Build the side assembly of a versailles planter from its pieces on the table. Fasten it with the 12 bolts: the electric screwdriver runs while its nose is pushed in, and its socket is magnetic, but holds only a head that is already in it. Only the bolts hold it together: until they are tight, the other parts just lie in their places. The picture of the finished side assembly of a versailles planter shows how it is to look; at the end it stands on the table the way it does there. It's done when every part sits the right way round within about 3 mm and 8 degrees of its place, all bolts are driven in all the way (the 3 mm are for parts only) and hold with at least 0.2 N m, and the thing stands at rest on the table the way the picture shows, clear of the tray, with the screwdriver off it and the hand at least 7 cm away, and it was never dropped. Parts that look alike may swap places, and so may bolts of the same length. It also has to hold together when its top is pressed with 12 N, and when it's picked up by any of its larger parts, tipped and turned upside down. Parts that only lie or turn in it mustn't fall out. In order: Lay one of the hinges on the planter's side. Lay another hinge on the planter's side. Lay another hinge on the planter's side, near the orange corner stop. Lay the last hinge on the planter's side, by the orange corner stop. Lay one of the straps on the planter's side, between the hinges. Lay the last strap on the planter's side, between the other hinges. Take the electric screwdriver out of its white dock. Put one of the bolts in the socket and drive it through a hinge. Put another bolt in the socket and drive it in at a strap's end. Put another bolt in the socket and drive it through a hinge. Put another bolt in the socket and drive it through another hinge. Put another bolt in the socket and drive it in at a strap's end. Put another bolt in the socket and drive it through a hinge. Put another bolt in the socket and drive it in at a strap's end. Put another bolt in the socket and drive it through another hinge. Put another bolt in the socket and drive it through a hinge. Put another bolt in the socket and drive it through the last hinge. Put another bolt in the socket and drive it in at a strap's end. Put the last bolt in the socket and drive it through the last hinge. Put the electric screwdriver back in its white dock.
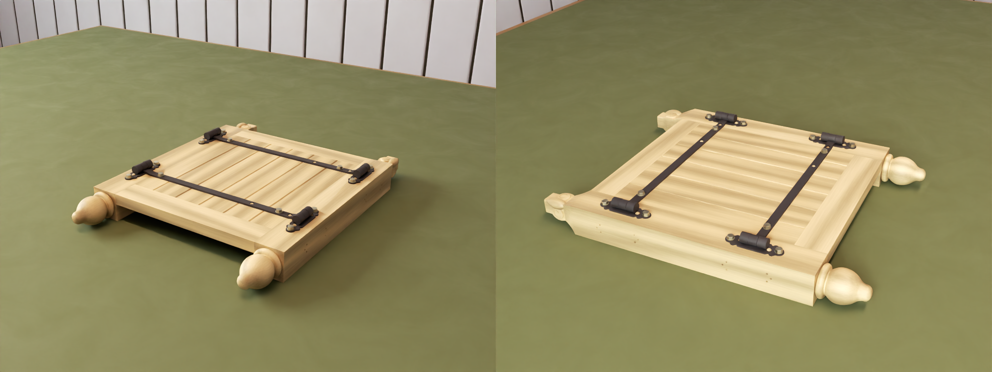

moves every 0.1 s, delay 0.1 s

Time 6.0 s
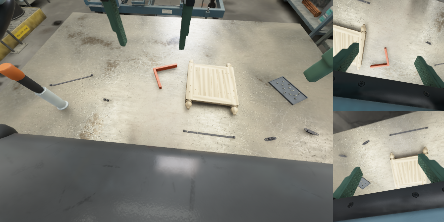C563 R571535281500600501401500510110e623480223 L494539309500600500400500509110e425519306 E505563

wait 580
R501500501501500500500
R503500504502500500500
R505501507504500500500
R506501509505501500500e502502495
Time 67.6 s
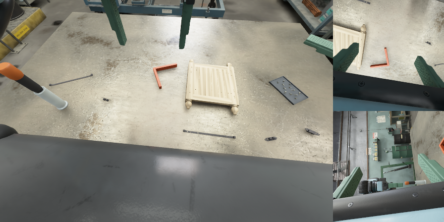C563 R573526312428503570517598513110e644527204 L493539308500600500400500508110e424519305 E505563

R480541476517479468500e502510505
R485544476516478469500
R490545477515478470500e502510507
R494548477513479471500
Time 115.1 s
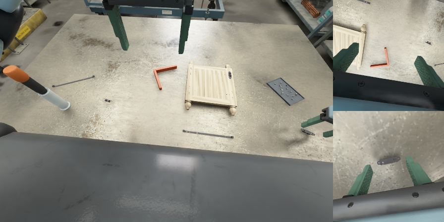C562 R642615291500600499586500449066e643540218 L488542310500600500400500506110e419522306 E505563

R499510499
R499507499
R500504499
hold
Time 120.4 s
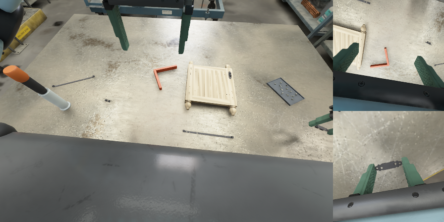C562 R641607291500600500586500449051e643537216 L488542310500600500400500506110e419522306 E505563

R501494500
hold
hold
hold
hold
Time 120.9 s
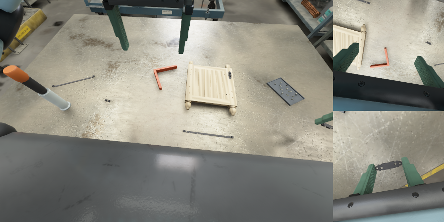C562 R642604292500600500586500449051e643536216 L488542310500600500400500506110e419522306 E505563

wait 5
B501498500
B504492500
B508486500
B512480500
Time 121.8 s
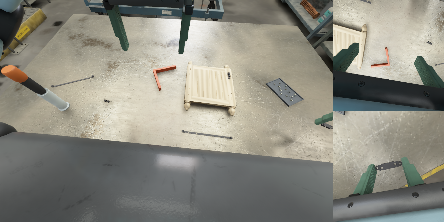C563 R648603284500600500584500446051e647536208 L496542307500600500400500509110e426522305 E506563

R501501501 B515475500
B517471501
B518468501
B519467501
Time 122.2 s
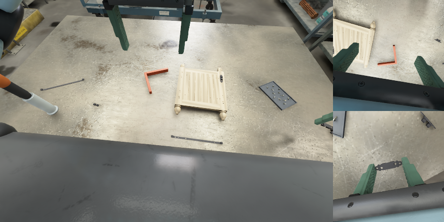C562 R647606285500600500585500447051e644539208 L494545307500600500400500508110e423525303 E505563

B519466500
B519466500
B518468500
B516472501
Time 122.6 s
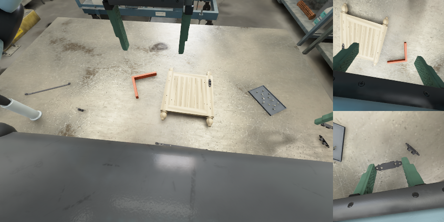C562 R650601289500600500585500448051e649534212 L498539310500600500400500508110e427519306 E505563

B514476501
B511481500
B508487500
B504493500
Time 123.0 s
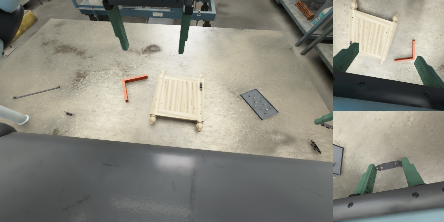C563 R648603288500600500585500447051e647535211 L495541309500600500400500508110e425521305 E505563

hold
hold
hold
hold
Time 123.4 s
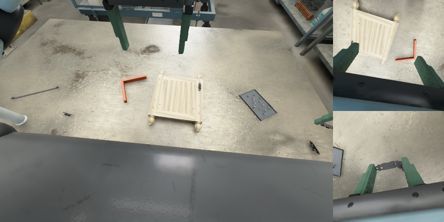C563 R645602283500600500585500447051e645535208 L492540305500600500400500508110e423520302 E505563

hold
hold
hold
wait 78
R498500500 L500500500500500500493
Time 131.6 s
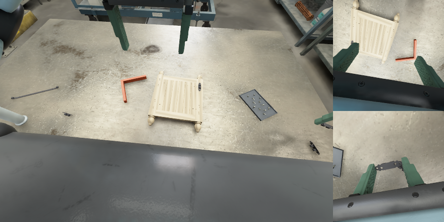C563 R645602283500600500585500447051e644535208 L492540305500600500400500508110e423520302 E505563

R493498501500502502500 L501501500500500498500e496498499
R487497502500504505500 L501502500500499497493
R479495504500506509500 L500502500499498495500e489498498
R470493505500509512500e500503502 L500503499499498492493e484498496
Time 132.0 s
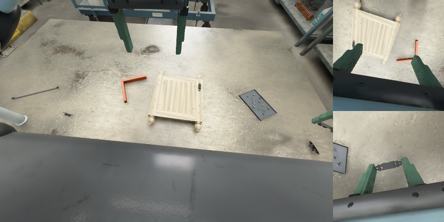C563 R641601284495600500583504444051e644535208 L492541305503600500400503507097e422520302 E505563

R459490505499512515500 L501504499499497490500e479499495
R451488504498513518500 L501505499498497489494e478503495
R450482506498514520500 L502501499498497488500
R449484505497514521500 L502505499498497487493
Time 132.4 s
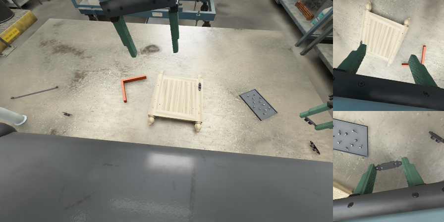C563 R622595286471596501568521430051e644536209 L493542305519598499402519503084e413519300 E505563

R448484505496514521500 L502506499498496487500
R447483507495513521500 L502505499497496488493
R447483508494512521500 L502504499497497488500
R448483507493512521500 L501505499497497487494
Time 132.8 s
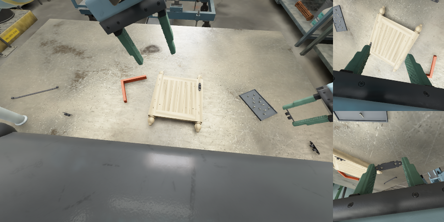C563 R599588289443582504543533416051e645538211 L494545304537593497407537497070e405526298 E505563

R448483506492511521500 L500505498497497487500
R447483506491511521500 L500504497497497488493
R446484507490510521500 L501503498497497488500
R447484507490509521500 L502504499497497487493
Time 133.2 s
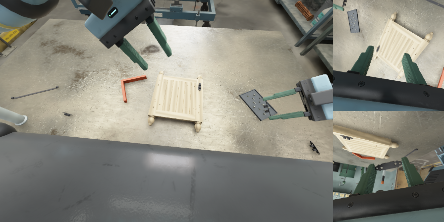C563 R576581292421562506517531406051e644543215 L494547303554584495416554491057e397535295 E505563

R448483506489508522500e496518516 L501504499497497487500e482516489
R449481506488507522500 L501504498496497488493
R451480508488505521500 L501504498496498488500
R451480508488504521500 L501504499496498487494
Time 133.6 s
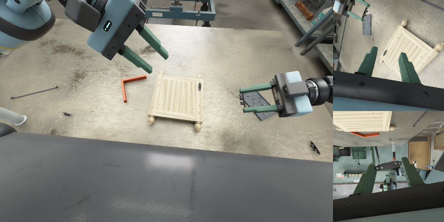C563 R553572294406534507498516401051e642551222 L495548302569572494428568484043e390542291 E505563

R452481508488504521500 L501504499496498487500
R453482507487503522500 L501503499496497488493
R454482507487501522500 L501503499496498488500
R454481508487500521500 L500503499496498488497
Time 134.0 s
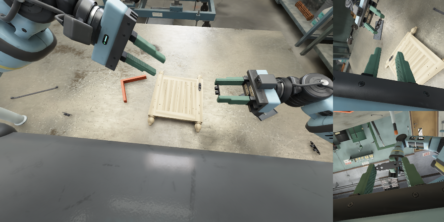C563 R532564298400504508492494400051e636564232 L495549302582557493443579477030e384550285 E505563

R455481507488499520500 L499503499496498488500
R457482505489499519500 L500502498496499489500
R464485503490499516500 L500502499497499491500
R472489502492499513500 L500502500497499492500
